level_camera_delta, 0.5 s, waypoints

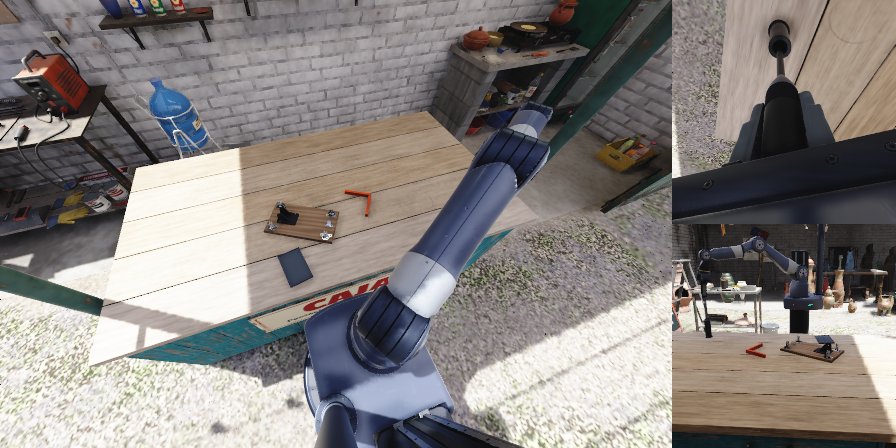R 547 558 606, 9 99 11, -80 0 60, 32. Base. Camera 1604, 0 82 57, 100 0 0

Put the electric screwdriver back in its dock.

R500576499500500500468 B500500500
